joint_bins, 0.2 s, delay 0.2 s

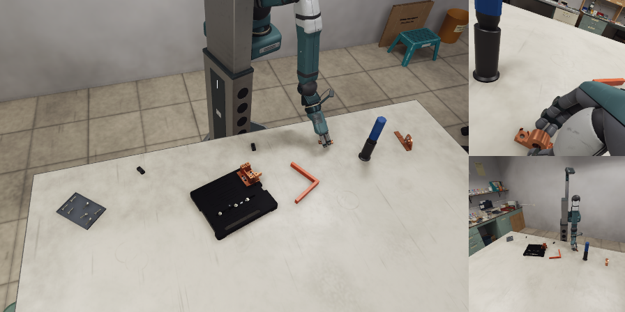R joints 96 51 115 -28 35, 36 -553 21, 33 -20 -92, -55 -84 -1, 25, tips 15 27 124, 24 67 126, 6 67 126. Torso joints 636. Base. Camera -812 -1145 1047, 36 54 -76, 84 -55 0

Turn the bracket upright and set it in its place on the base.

131 118 138 128 129 67 128 128 128 128 128 128 128 128 128 128 128 128 128
